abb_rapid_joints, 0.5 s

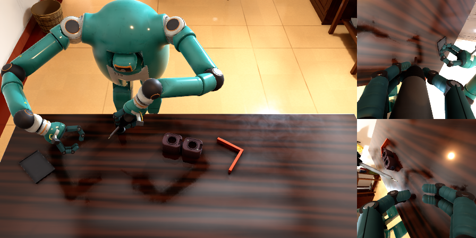R joints 75 62 -45 84 -64 73 -96, 551 -150 910, -4 70 -71, 57 -57 -59, 20, tips 0 -19 130, 12 18 131, -12 18 131. L joints 90 52 -44 97 -80 82 -12, 509 32 1000, -2 -54 -84, 27 -81 52, 23, tips 0 19 145, 12 -19 147, -12 -23 147. Torso joints 426. Base. Camera 1255 255 1935, -64 0 -77, -1 100 1
T_ROB_R: MoveAbsJ [74.5,62.5,-45.4,84.0,-63.6,72.6,-95.9], vmax, fine, tool0;
T_ROB_R: g_MoveTo 20.1;
T_ROB_R: Set_thumb [0.0,-19.3,129.7];
T_ROB_R: Set_index [11.5,17.9,130.6];
T_ROB_R: Set_middle [-11.5,17.9,130.8];
T_ROB_L: MoveAbsJ [89.6,51.7,-43.7,96.8,-79.5,82.3,-11.9], vmax, fine, tool0;
T_ROB_L: g_MoveTo 23.5;
T_ROB_L: Set_thumb [0.0,19.2,144.8];
T_ROB_L: Set_index [11.5,-19.3,147.1];
T_ROB_L: Set_middle [-11.5,-23.3,146.8];
Set_torso [425.9];
Set_base [0.0,0.0,0.0];

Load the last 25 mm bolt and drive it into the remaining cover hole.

T_ROB_R: MoveAbsJ [74.5,62.5,-45.4,84.1,-63.7,72.4,-95.8], vmax, fine, tool0;
T_ROB_R: g_MoveTo 20.3;
T_ROB_R: Set_thumb [0.0,-19.5,130.1];
T_ROB_R: Set_index [11.5,17.7,130.3];
T_ROB_R: Set_middle [-11.5,17.7,130.4];
T_ROB_L: MoveAbsJ [91.4,63.2,-45.6,101.5,-80.0,95.3,-17.4], vmax, fine, tool0;
T_ROB_L: g_MoveTo 8.1;
T_ROB_L: Set_thumb [0.0,1.5,136.8];
T_ROB_L: Set_index [11.5,-4.2,141.1];
T_ROB_L: Set_middle [-11.5,-6.3,140.8];
Set_base [0.0,0.1,0.0];
